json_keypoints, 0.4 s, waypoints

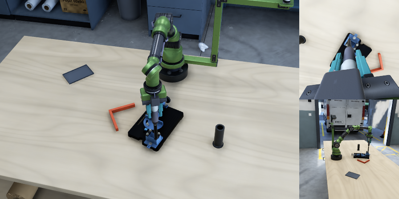R 524 44 228, 4 2 -100, 41 -91 0, 34. Camera 1487 334 1287, -68 -22 -70, -26 97 -5
{"arm": {"points": [519.2, 41.5, 348.0, 512.8, 68.4, 228.2, 535.2, 18.9, 228.2]}}

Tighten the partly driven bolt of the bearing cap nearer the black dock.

{"arm": {"points": [519.3, 41.5, 352.1, 519.9, 52.8, 232.2, 528.1, 34.5, 232.2]}}
